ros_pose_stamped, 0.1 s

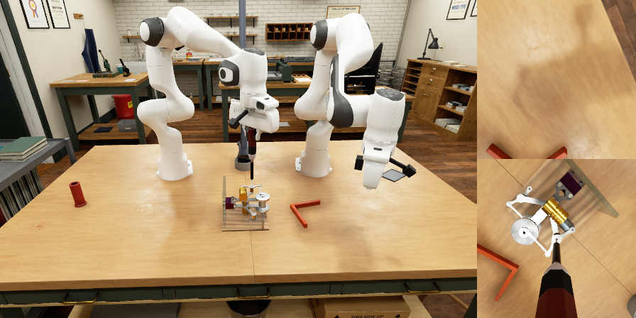R 387 14 328, -1 -1 -100, -71 -71 1, 29. L 572 371 230, 0 0 -100, 87 -49 0, 14. Camera 1300 -54 674, -90 2 -43, 2 100 -1
right_pose: {position: {x: 0.3870, y: 0.0137, z: 0.3280}, orientation: {x: 0.924, y: -0.383, z: -0.002, w: 0.006}}
right_gripper: {position: 0.0285}
left_pose: {position: {x: 0.5722, y: 0.3708, z: 0.2298}, orientation: {x: -0.864, y: -0.504, z: 0.000, w: 0.002}}
left_gripper: {position: 0.0136}

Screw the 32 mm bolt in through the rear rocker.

right_pose: {position: {x: 0.3870, y: 0.0137, z: 0.3265}, orientation: {x: 0.924, y: -0.383, z: -0.002, w: 0.006}}
right_gripper: {position: 0.0000}
left_pose: {position: {x: 0.5721, y: 0.3709, z: 0.2299}, orientation: {x: -0.864, y: -0.504, z: 0.000, w: 0.002}}
